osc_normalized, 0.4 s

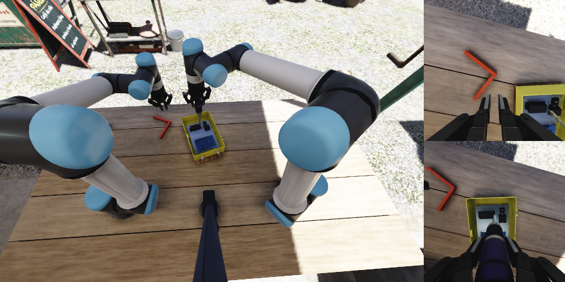R 476 30 246, 0 0 -100, 24 -97 0, 43. L 532 228 171, 0 0 -100, 23 -97 0, 13. Camera -94 -4 847, 50 -3 -87, -6 -100 0

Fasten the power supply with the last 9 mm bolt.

[0.000, 0.000, 0.052, 0.000, 0.000, 0.000, 0.19, 0.000, 0.000, 0.000, 0.000, 0.000, 0.000, 0.70]
